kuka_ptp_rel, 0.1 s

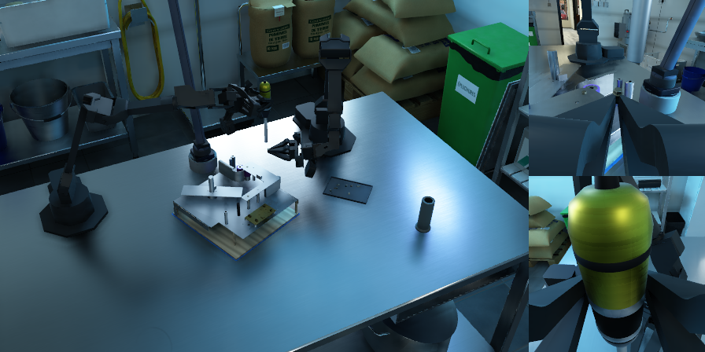R joints 70 23 63 47 35 129, 195 163 335, -11 93 -34, 99 12 1, 34. L joints 27 7 137 86 84 36, 214 167 147, -44 -89 -13, -90 44 0, 2. Camera 1635 -504 1308, -71 32 -63, 42 91 -1

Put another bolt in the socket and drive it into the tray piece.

R: PTP_REL {A1 0.00, A2 0.00, A3 0.35, A4 0.07, A5 -0.04, A6 -0.02}
R: GRIP(29.3)
L: PTP_REL {A1 0.65, A2 -0.06, A3 0.01, A4 0.53, A5 -0.40, A6 0.00}
L: GRIP(0.0)
